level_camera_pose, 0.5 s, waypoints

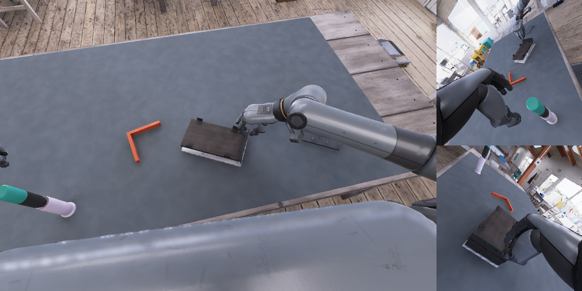R 100 583 351, -12 99 5, -95 -13 27, 10, tips 17 34 123, 25 60 124, 6 59 125, -13 40 66. L -506 409 150, 0 100 0, -74 0 -68, 55, tips 17 -11 123, 27 -82 125, 6 -83 124, -16 -83 121. Base. Camera 689, 0 89 46, 100 0 0
R525646338488599505405487527010t500500500i500500500m500500500r500500500 L374602288500600500426500432055t500500500i500500500m500500500r500500500 B500500500

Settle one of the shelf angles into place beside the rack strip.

R525645341488599505405487527010i500500501m500499500 L374602288500600500426500432056t500501500
